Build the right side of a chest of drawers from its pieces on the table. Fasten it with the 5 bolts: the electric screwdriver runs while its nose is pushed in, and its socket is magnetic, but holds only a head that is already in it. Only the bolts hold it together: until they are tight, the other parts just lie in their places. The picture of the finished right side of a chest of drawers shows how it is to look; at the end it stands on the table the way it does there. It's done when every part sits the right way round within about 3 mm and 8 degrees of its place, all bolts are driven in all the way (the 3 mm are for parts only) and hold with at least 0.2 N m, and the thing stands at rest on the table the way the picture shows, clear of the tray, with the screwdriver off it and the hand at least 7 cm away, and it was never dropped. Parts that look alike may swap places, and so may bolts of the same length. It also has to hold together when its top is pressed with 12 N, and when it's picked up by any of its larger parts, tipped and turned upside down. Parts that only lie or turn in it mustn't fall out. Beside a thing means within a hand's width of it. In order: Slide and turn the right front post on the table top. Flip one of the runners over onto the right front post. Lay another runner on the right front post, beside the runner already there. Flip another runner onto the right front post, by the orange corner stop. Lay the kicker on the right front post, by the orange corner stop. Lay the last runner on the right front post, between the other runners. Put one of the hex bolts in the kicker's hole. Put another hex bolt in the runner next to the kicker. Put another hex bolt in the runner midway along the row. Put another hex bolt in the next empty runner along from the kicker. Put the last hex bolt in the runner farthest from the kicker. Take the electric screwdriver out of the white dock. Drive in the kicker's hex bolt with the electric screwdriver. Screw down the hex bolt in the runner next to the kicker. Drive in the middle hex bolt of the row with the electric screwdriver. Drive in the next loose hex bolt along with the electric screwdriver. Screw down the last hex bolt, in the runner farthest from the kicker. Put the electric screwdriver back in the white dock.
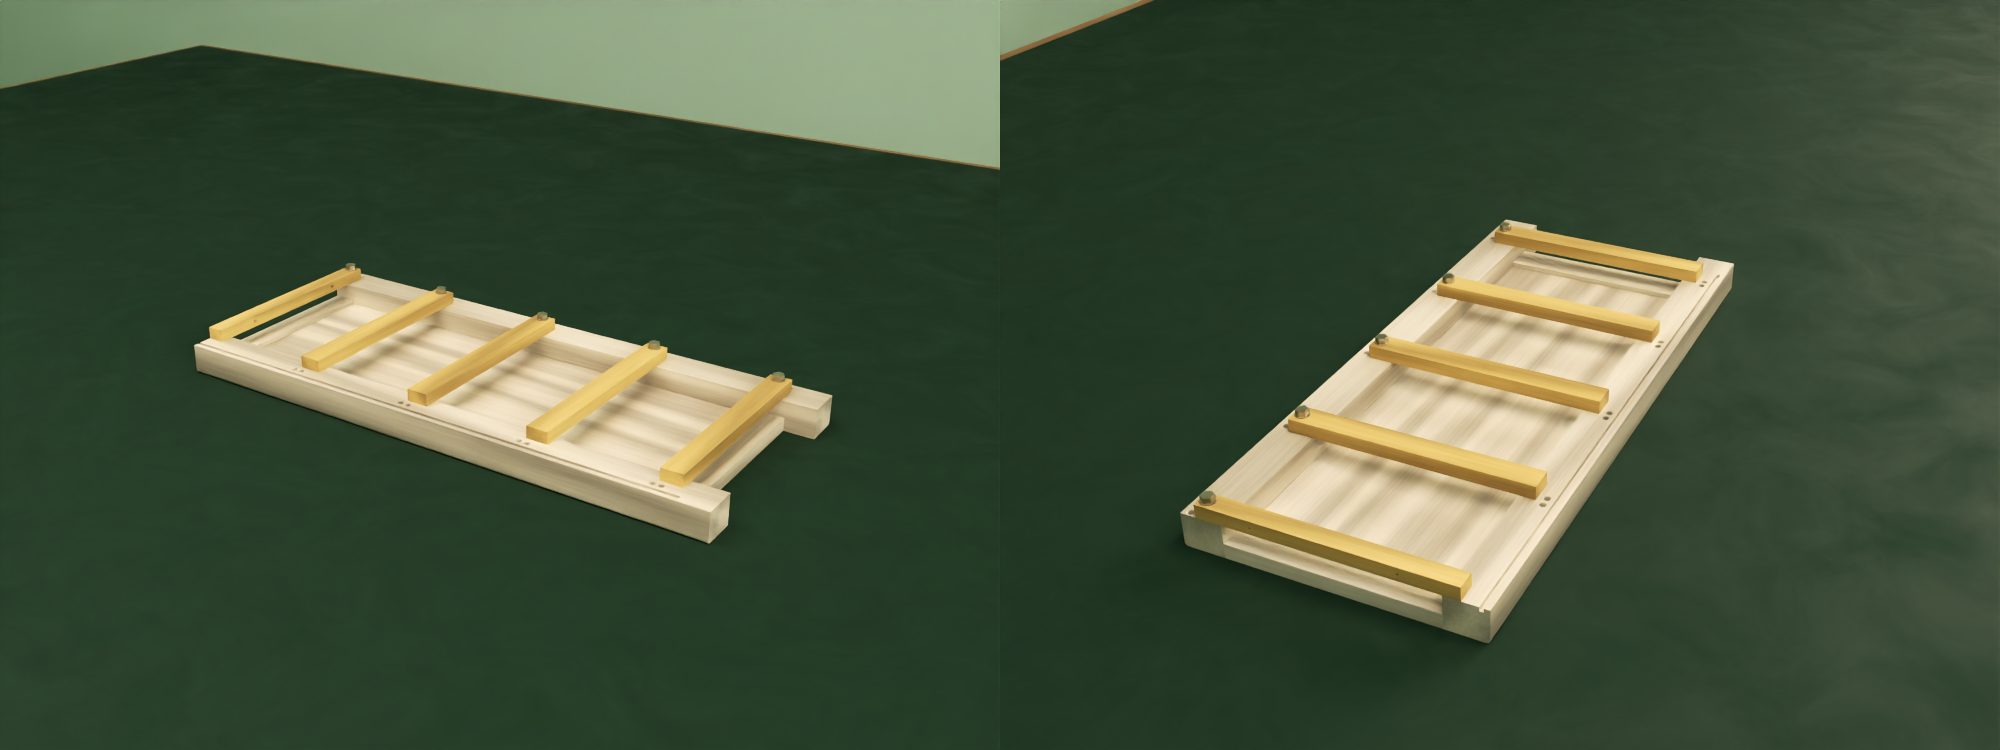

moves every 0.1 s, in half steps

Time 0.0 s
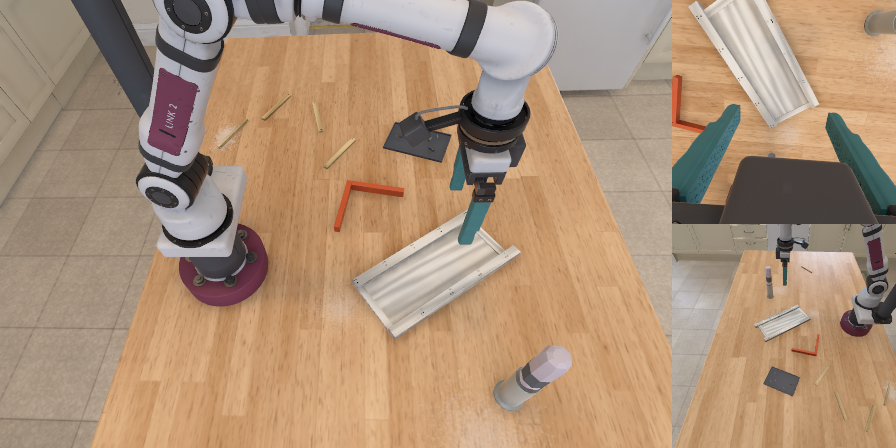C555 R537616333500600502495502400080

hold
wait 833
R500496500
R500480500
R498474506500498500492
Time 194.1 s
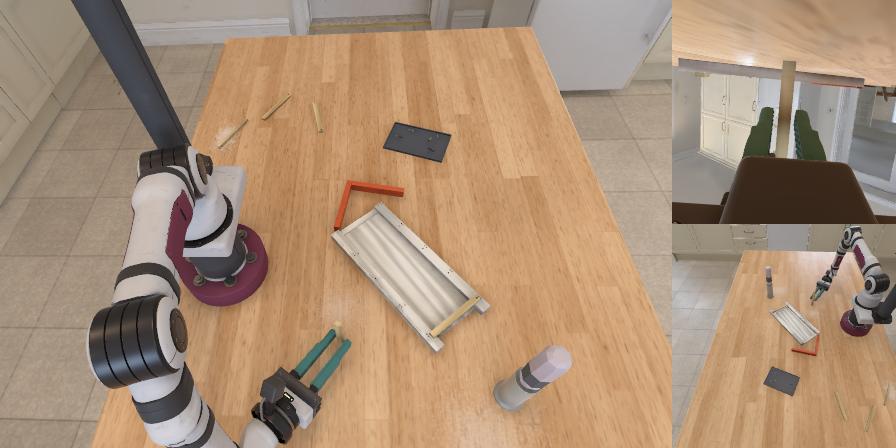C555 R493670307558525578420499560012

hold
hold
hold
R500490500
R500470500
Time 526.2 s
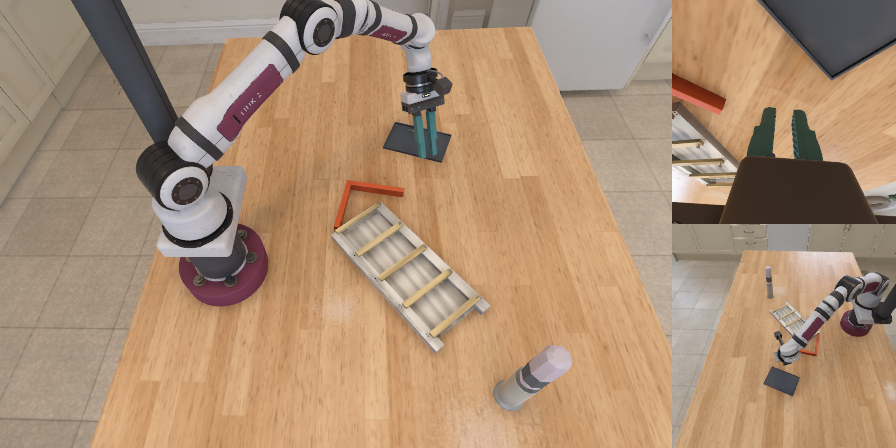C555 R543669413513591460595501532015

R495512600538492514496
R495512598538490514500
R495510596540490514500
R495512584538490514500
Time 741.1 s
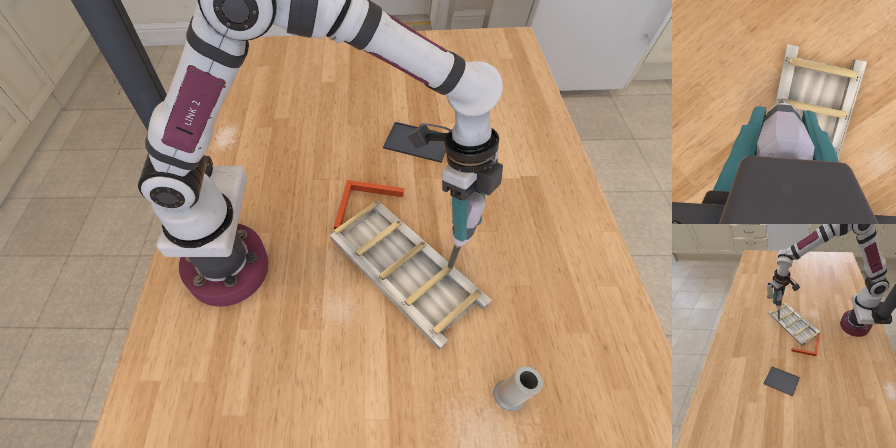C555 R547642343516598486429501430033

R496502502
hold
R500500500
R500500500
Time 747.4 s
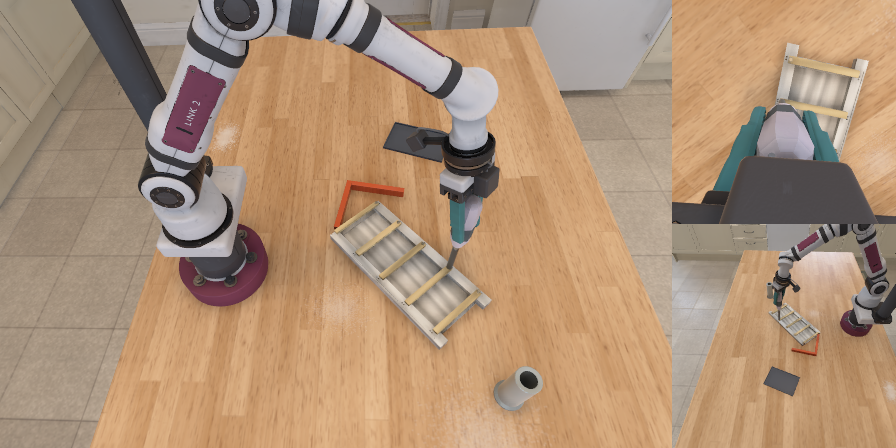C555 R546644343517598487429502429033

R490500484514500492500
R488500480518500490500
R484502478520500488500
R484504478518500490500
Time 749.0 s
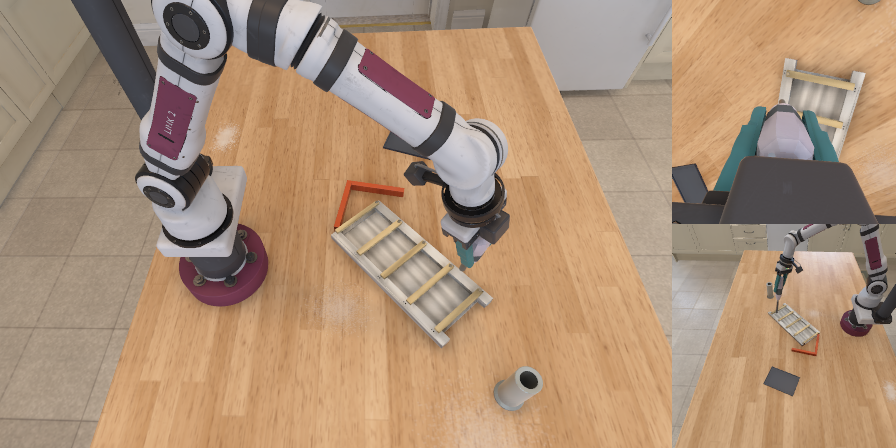C555 R548636329525597508429524434033

R554478500466510516500
R540492506470510512500
R524504508480508506500
R512508506490504502500
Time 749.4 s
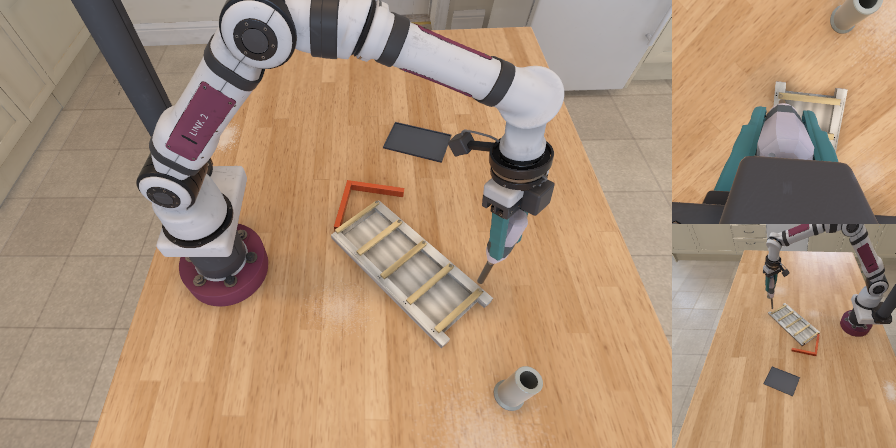C555 R556634329515598488423504436032

R506504504
R502500502500500500500
hold
hold
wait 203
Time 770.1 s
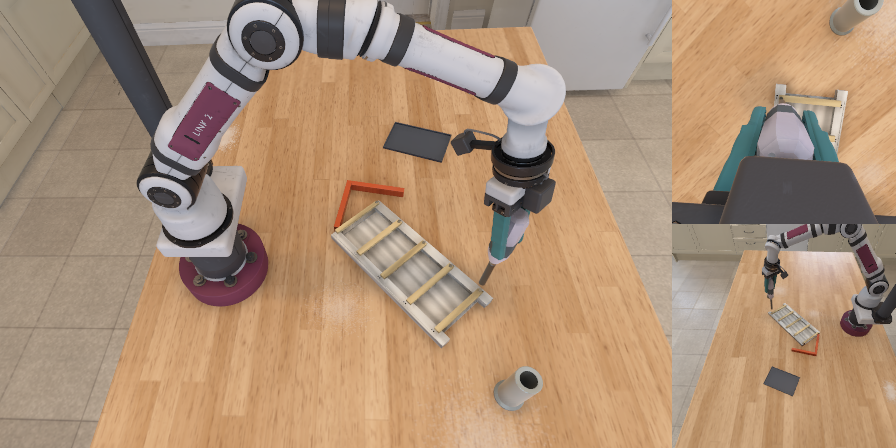C555 R557635330514598485422502437033

R502506500
R504518498
R504526498
R502524500
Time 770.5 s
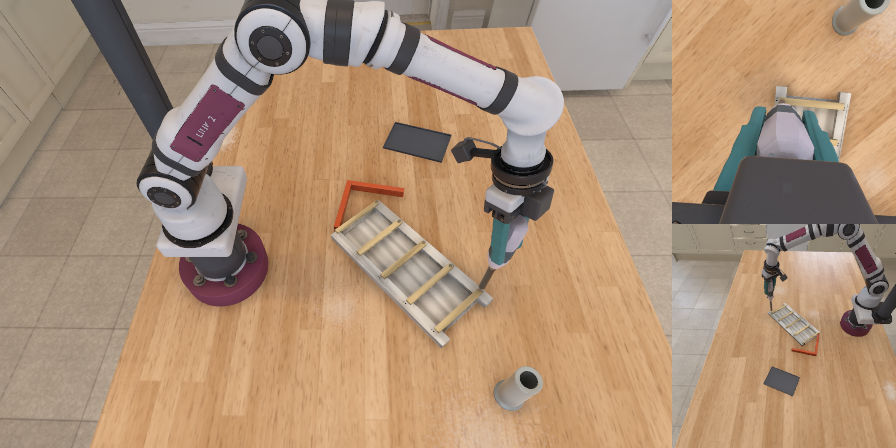C555 R558639330514598485422501437033

R500516502
R500506500
R500500500
hold
hold
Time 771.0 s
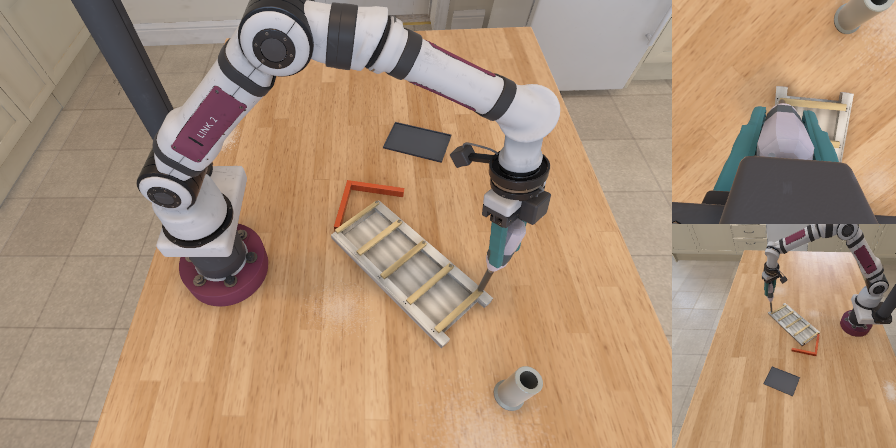C555 R558641330514598485422502437033

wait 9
R500500500
R500502498
R500504500
hold
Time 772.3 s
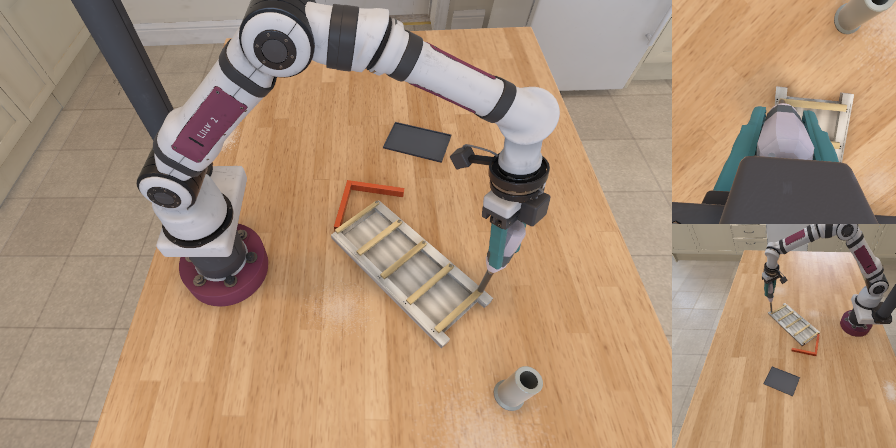C555 R558642330514598485422502437033

R500500502
R500500502
R500502500
hold
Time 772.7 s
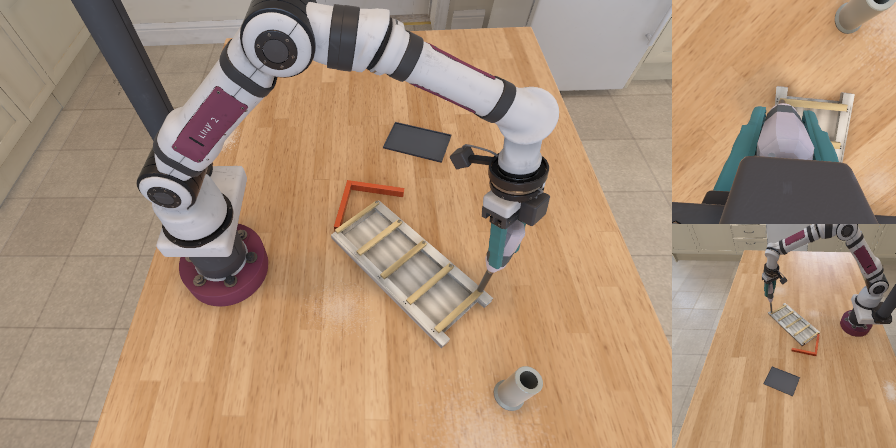C555 R558642330514598485422501437033

R500502500
hold
hold
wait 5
R500502500
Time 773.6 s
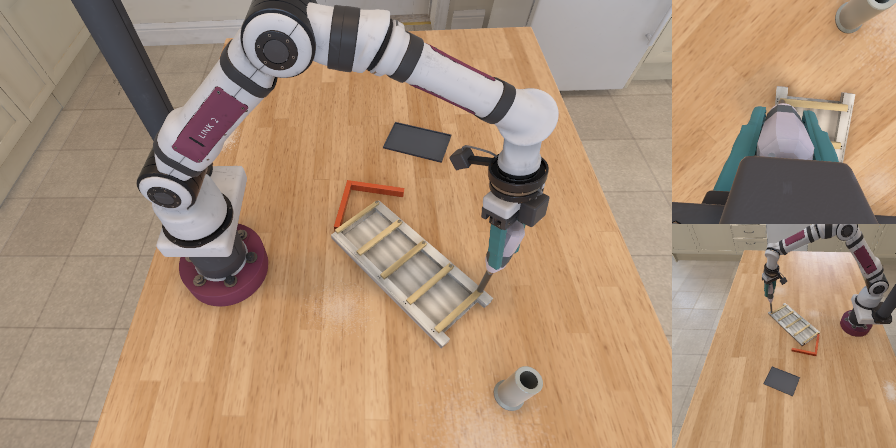C555 R558642330514598485422502437033

R500504500
R500506500
R500508500
R500508500
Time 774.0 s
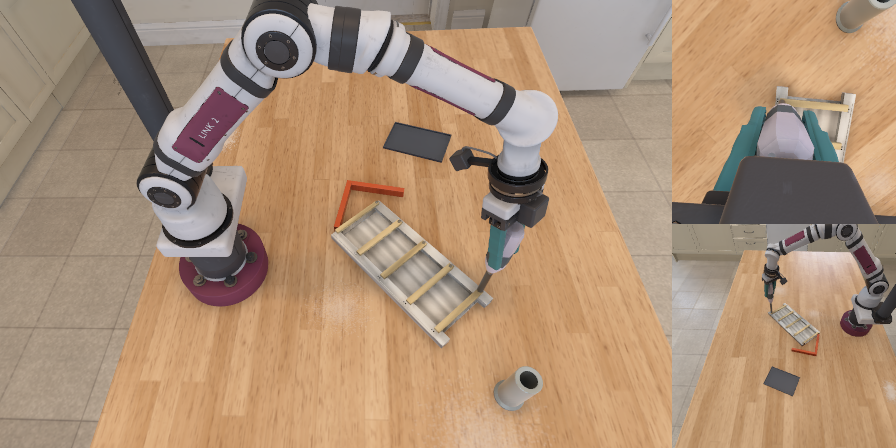C555 R558643330514598485422502437033

R500508500
hold
hold
hold
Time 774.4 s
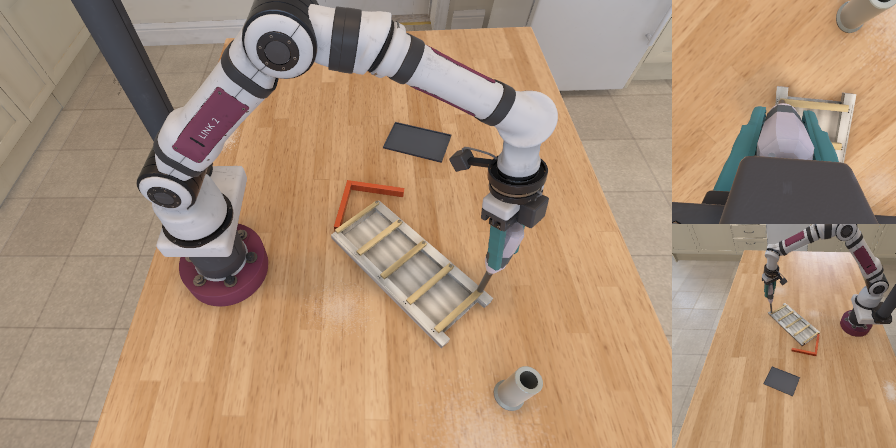C555 R558643330514598485422501437033

hold
R500506502
hold
R500506500
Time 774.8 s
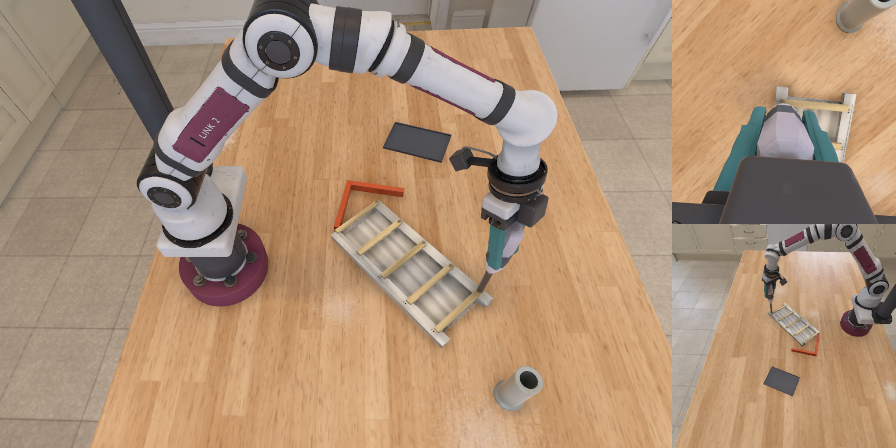C555 R558643330514598484422501437033

hold
R500506500
hold
R500506500
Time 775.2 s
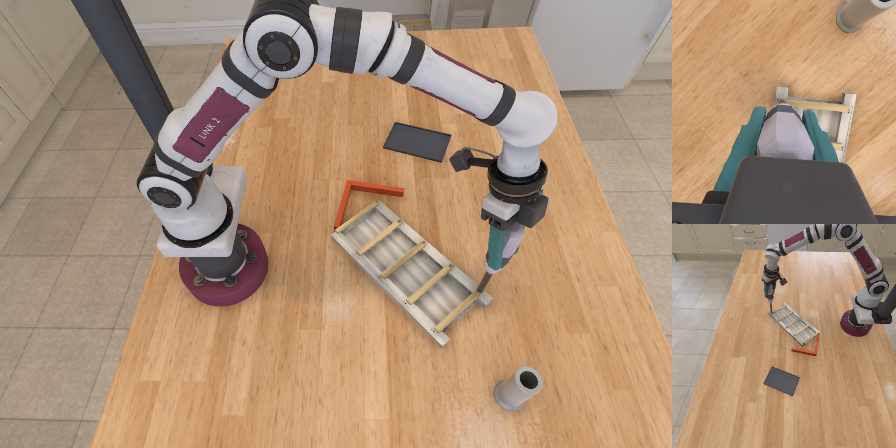C555 R558643330514598484422501437033

hold
R500506500
hold
hold
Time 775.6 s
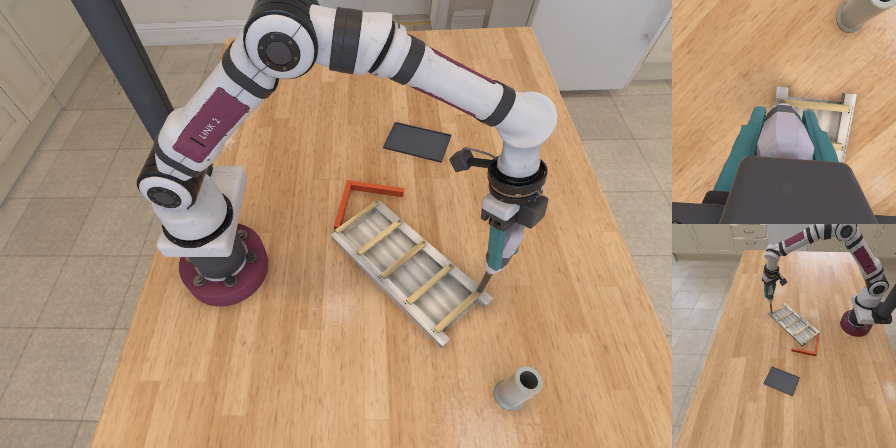C555 R558643330514598485422501437033

R500506500
hold
R500506500
hold
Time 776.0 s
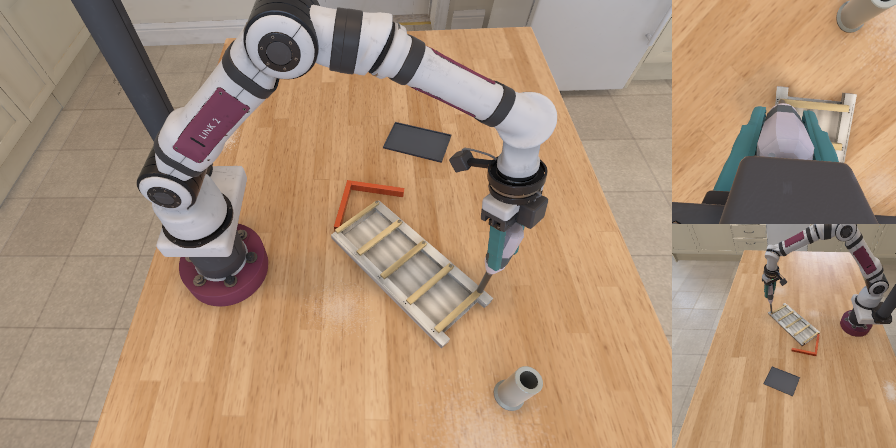C555 R558644330514598485422501437033

R500506500
hold
R500506500
hold
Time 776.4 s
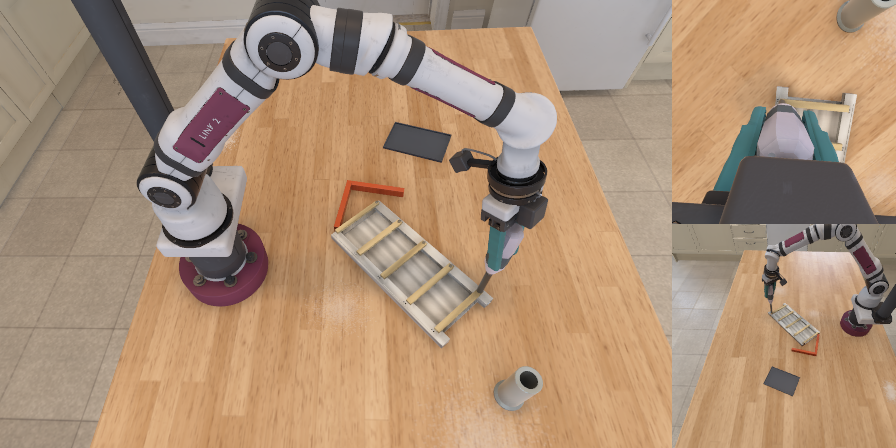C555 R558644330514598485422501437033

R500506500
hold
R500506500
hold
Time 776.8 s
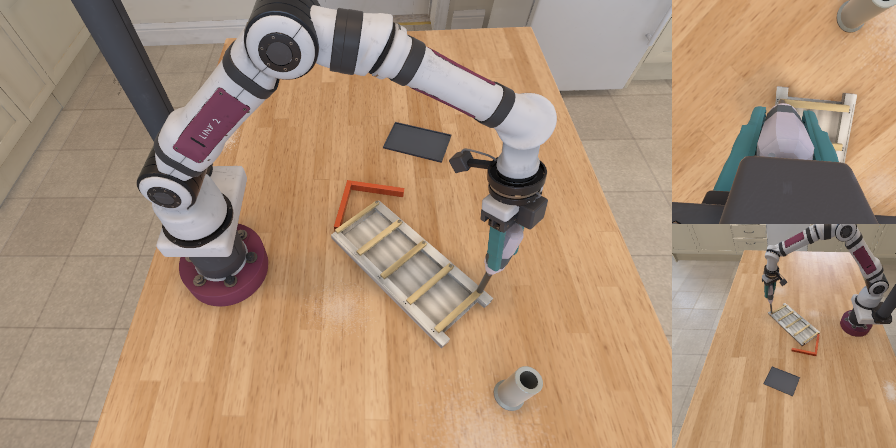C555 R558644330514598485422501437033

R500506500
hold
R500506500
hold
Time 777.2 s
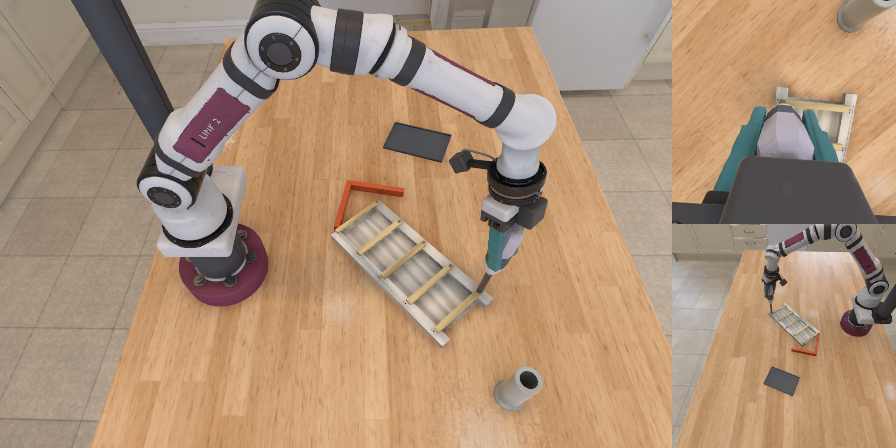C555 R558644330514598485423502436033

R500506500
hold
hold
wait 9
R500502500
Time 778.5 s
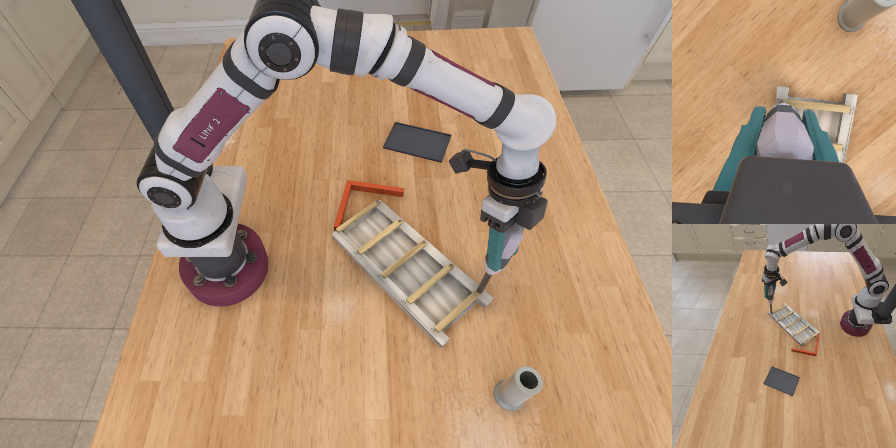C555 R558644330514598485422502437033

R500498500
R500496500
R498498498502500498500
R494500494504500494500
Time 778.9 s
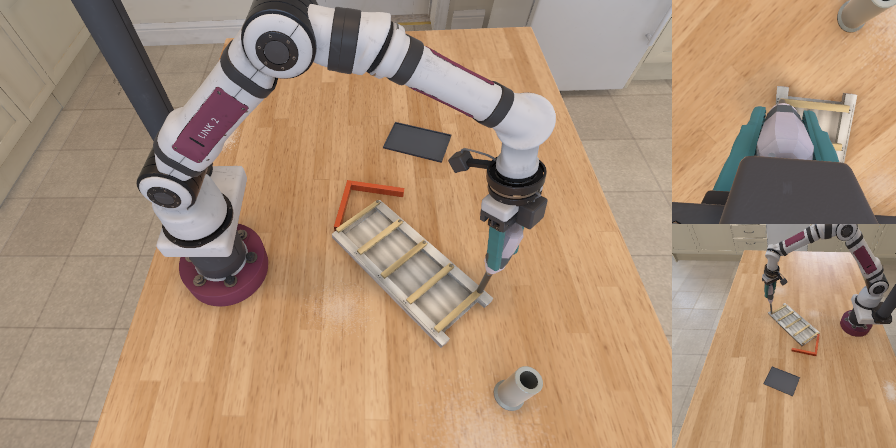C555 R558644330515598486422503437033

R488500490508500490500
R484500488510500486500
R482500484512500484500
R478502484514500484500
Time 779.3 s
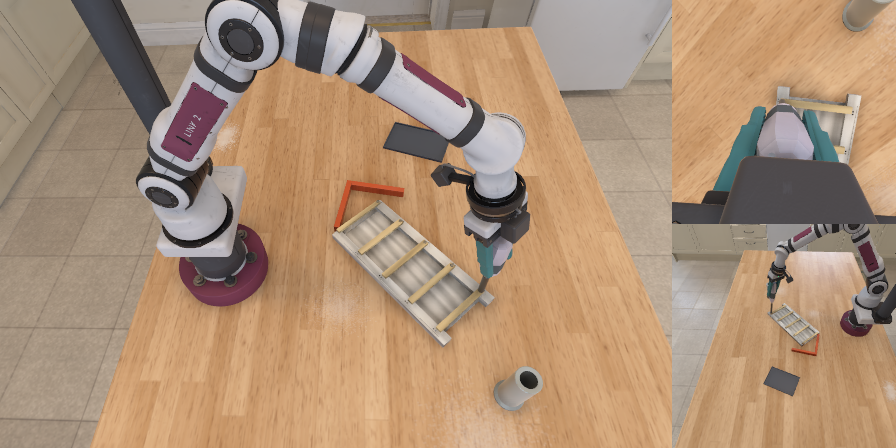C555 R555644327527596495424518438033

R476502482514500486500
R476504482514500486500
R476506482514500486500
R478506484514500486500
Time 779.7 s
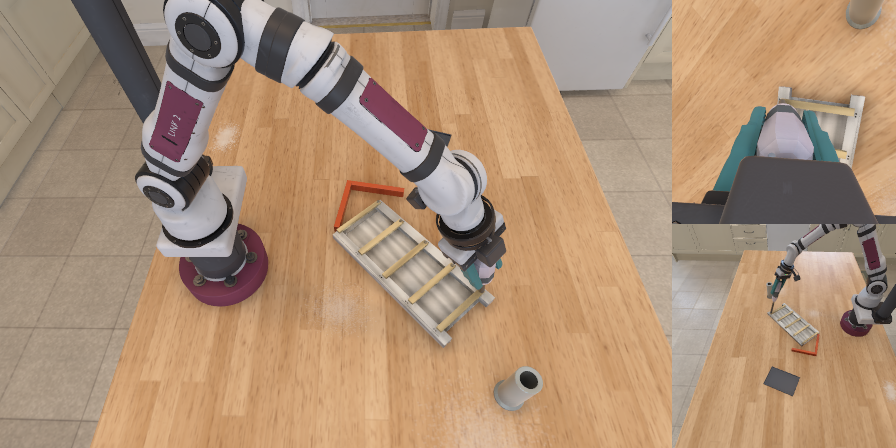C555 R550645323540592505427535441033

R480506486512498488500
R482506488510498490500
R486494490508500494500
R494474490
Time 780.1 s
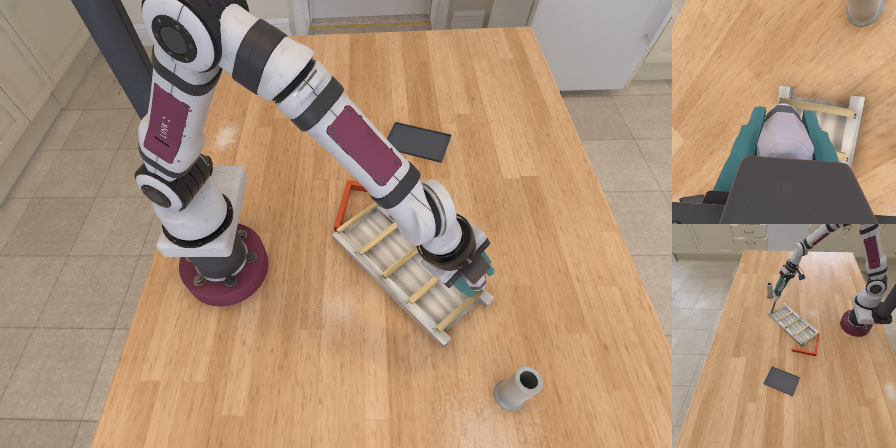C555 R547645321546588511430544443033

R508454478498494504500
R520442456494482506500
R526438434490478510500
R526438426486480512500
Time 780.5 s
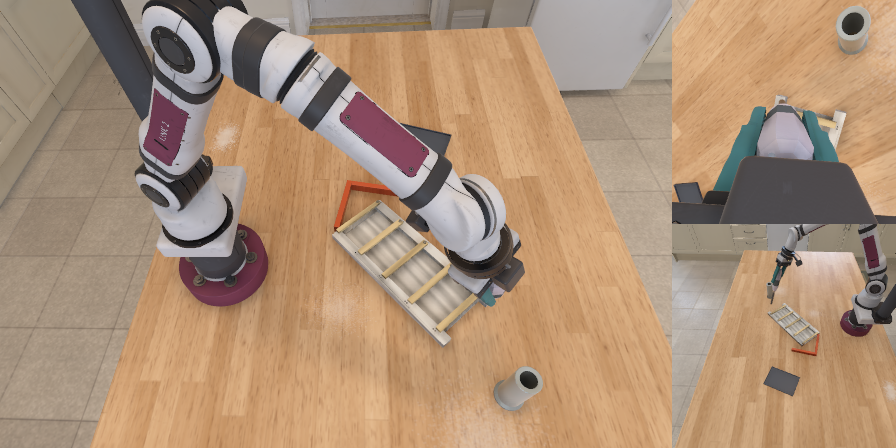C555 R551633311539591512435536433033

R528438424482482512500
R530440426480486512500
R532446430478490514500
R534448432476494516500
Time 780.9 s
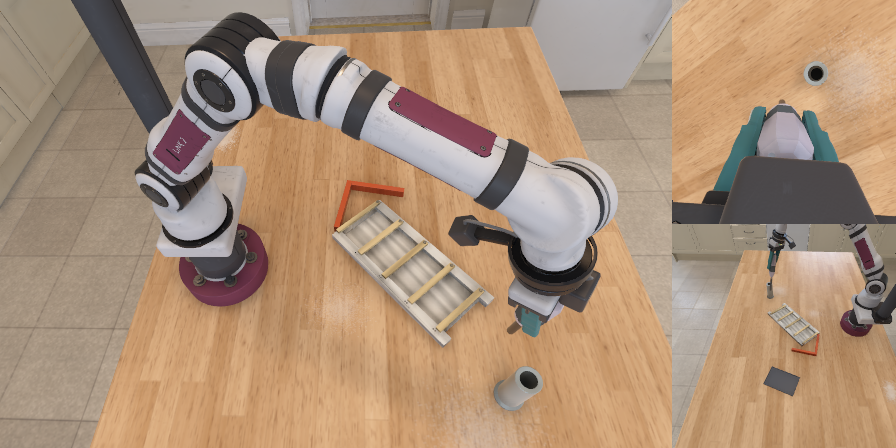C555 R556621296527596503439519423033

R532458438476498516500
R530472450476502514500
R524490466482504510500
R514508478490504506500
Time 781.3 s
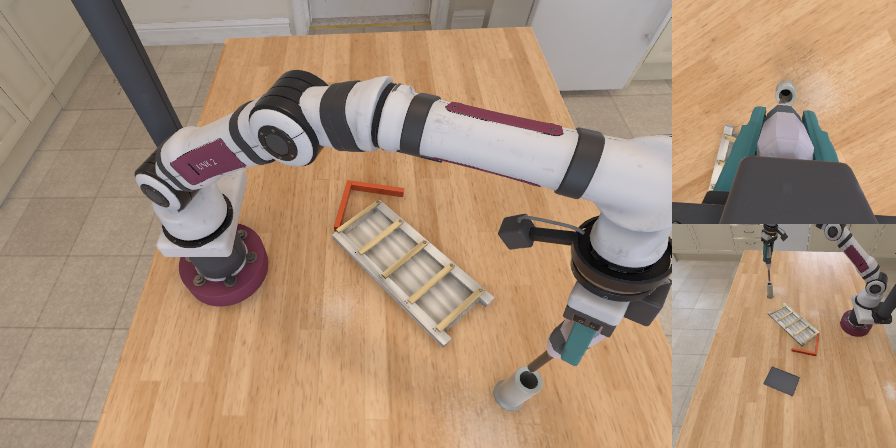C555 R562617287518598489437503422033

R506516490494502504500
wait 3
R500498500
hold
hold
